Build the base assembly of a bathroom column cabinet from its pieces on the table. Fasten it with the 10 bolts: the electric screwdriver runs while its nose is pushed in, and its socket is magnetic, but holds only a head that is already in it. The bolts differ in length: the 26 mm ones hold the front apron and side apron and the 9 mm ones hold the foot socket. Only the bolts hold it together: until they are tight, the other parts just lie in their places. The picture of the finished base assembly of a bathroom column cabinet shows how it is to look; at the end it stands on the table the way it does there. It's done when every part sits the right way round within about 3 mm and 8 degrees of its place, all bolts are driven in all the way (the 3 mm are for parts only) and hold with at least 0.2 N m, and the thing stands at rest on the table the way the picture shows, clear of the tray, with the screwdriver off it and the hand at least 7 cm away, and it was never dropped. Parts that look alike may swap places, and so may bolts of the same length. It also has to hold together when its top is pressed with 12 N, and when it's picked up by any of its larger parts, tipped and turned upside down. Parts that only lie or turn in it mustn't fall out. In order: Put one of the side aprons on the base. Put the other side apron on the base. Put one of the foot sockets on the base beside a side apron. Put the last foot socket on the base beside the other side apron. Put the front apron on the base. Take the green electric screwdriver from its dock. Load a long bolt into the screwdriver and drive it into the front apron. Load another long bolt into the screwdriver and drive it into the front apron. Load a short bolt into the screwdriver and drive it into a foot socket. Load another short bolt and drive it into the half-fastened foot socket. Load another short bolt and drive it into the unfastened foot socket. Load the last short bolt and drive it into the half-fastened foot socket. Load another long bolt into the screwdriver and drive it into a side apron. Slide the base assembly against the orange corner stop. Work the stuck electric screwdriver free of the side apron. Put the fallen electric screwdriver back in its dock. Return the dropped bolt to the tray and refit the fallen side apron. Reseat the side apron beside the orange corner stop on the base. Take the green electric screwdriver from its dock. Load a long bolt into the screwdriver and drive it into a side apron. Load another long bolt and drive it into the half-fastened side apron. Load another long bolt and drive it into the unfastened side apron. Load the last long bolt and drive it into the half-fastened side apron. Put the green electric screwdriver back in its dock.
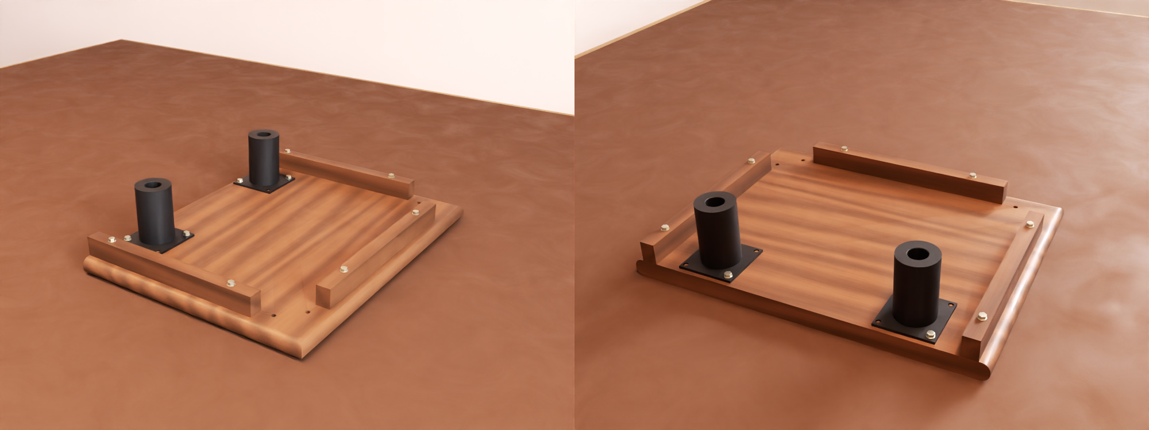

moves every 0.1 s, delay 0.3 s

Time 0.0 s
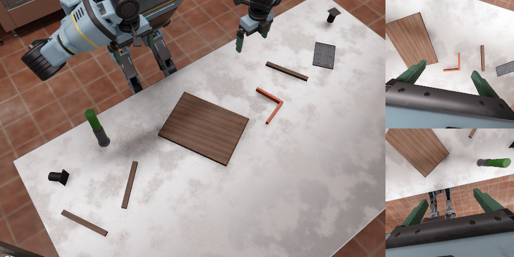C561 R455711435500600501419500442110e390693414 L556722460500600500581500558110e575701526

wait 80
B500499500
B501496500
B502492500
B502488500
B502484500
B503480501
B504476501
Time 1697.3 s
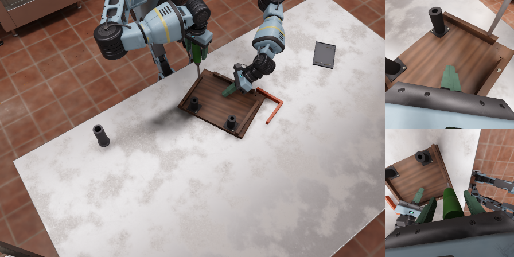C561 R506751473500600500430500572066e435703444 L537794453431569479495525597000e587738538

R500501498500541500500
R501501498500541500500e499494501
R501500498500534500500 Le495504500
R501501499500518500500
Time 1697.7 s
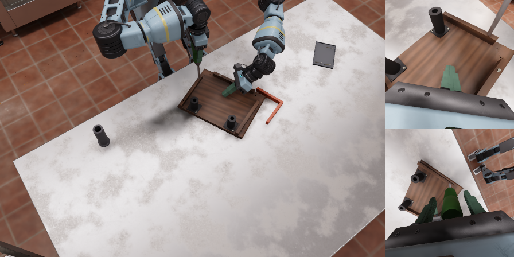C561 R506751473499600500485500599066e435702444 L537794453431569479495525597000e587739538

hold
R501499498
R501501498501500500500
hold
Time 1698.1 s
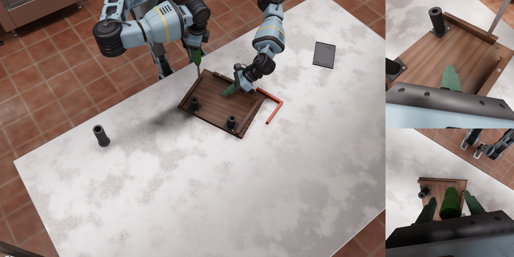C561 R506751473499600500525500597066e435701444 L537794453431569479495525597000e587738538

hold
R501501500500500500470
R503501502
R504500502
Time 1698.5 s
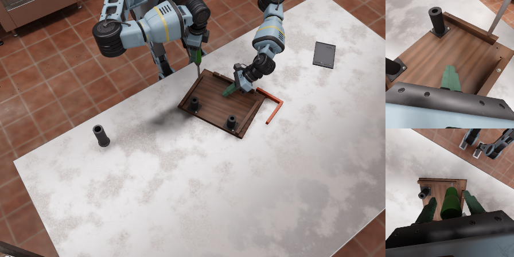C561 R506751473499600501525499597066e435701444 L537794453431569479495525597000e587738538

hold
R501501498
R501502496
R500501494500496500500
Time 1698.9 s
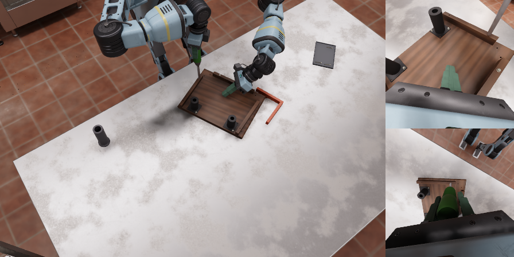C561 R507751474500600501525500597036e436701444 L537794453431569479495525597000e587738538

R500501493500489500500e497498500
R500501494500483500500
R501500496500481500500
R502500496500482500500
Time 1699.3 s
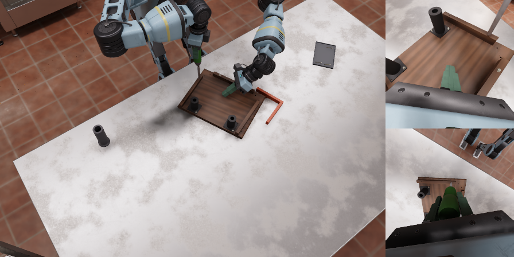C561 R507751472500600500521500598036e435700444 L537794453431569479495525597000e587739538

R502502496500482501500
R502502497500482501500
R502501497500482500500
R502501497500481500500
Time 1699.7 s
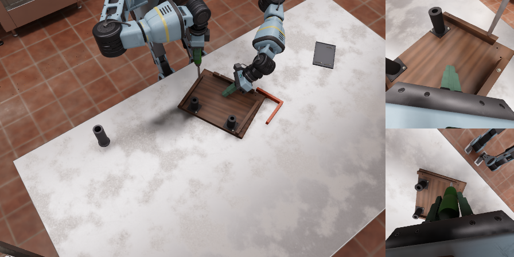C561 R507751471500600500493500600036e436701444 L537794453431569479495525597000e588739539

R502501497501481500500e500499500
R503501497501482500500 Le494502500
R503500497500482500500
R503501497499482500500
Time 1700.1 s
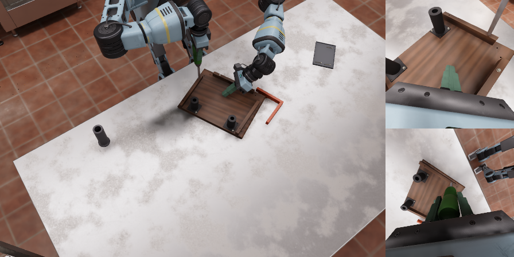C561 R508751471499600501464499593036e436702444 L537794453431569479495525597000e588739539

R503503498500482500500
R503502497500482500500
R503502496500482500500
R504501496500482500500
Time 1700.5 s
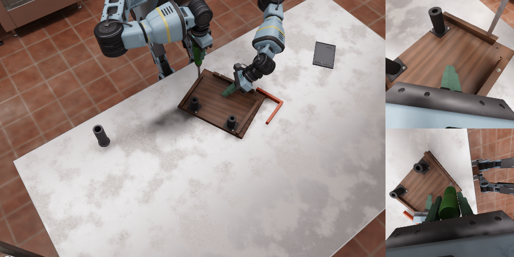C561 R508751471499600501440499580036e437702444 L537794453431569479495525597000e587738538

R504500497500481500500
R503500497500481500500
R503500497500482500500
R504500498500482500500
